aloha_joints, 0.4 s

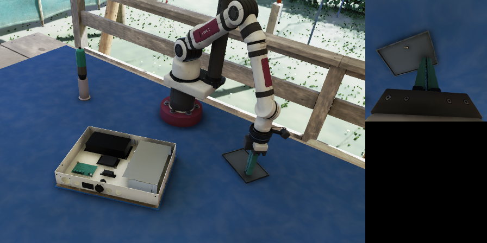R joints -68 42 107 -9 36 113, 151 366 25, 1 0 -100, 81 59 0, 2. Camera 969 546 768, -71 -39 -58, -54 84 9
[-1.181, 0.736, 1.861, -0.164, 0.630, 1.970, 0.02]

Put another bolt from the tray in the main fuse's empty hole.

[-1.181, 0.751, 1.868, -0.140, 0.603, 1.727, 0.05]
